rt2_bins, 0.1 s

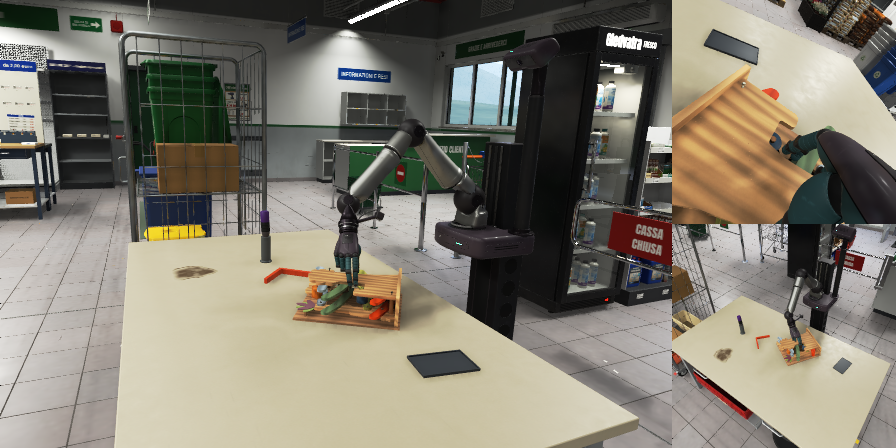R 593 140 94, -13 2 -99, 52 85 -5, 96, tips 15 -9 124, 23 103 125, 7 102 125, -10 40 66, -21 39 59. Base. Camera 1202 1401 573, -38 -90 -22, -92 39 3

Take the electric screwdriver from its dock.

0 128 128 132 128 128 128 0 128 126 127 127 130 127 128 130 128 128 128 128 128 128 128 128 128 128
